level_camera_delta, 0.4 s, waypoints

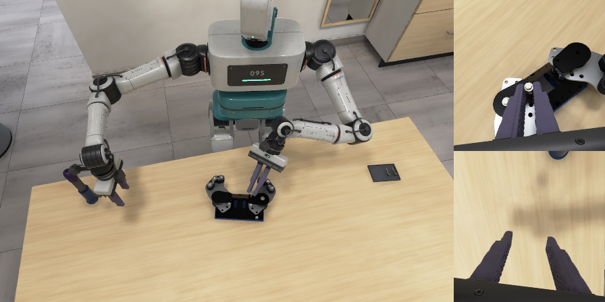R -376 965 441, 0 100 0, 7 0 100, 55. L 87 994 469, -36 75 -55, -84 0 54, 13. Base. Camera 1114, -1 84 54, 100 1 0

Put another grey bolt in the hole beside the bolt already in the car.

R500500500 L499502503500500500487 B500500500
